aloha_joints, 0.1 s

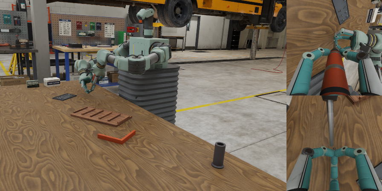R joints 45 48 -52 110 -112 81 -126, 439 -118 41, 0 67 -74, 87 -37 -34, 0, tips 0 -8 132, 7 4 132, -6 4 131. L joints 81 33 -83 116 -109 66 3, 432 -33 147, 0 -64 -77, 50 -66 56, 27, tips 0 23 145, 18 -9 145, -19 -10 145. Torso joints 291. Base. Camera 1074 1505 502, -54 -80 -27, -83 55 4
[1.406, 0.572, -1.440, 2.023, -1.895, 1.148, 0.053, 0.19, 0.000, 0.023, 0.145, 0.018, -0.009, 0.145, -0.019, -0.010, 0.145, 0.783, 0.832, -0.913, 1.926, -1.959, 1.408, -2.197, 0.00, 0.000, -0.008, 0.132, 0.007, 0.004, 0.132, -0.006, 0.004, 0.131, 0.291, 0.000, 0.000, 0.000]

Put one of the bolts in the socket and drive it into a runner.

[1.402, 0.562, -1.444, 2.001, -1.893, 1.145, 0.038, 0.09, -0.002, -0.006, 0.128, -0.013, 0.009, 0.121, 0.018, 0.015, 0.110, 0.783, 0.832, -0.913, 1.927, -1.959, 1.408, -2.197, 0.00, 0.000, -0.007, 0.130, 0.003, 0.002, 0.129, -0.004, 0.003, 0.130, 0.291, 0.000, 0.000, 0.000]
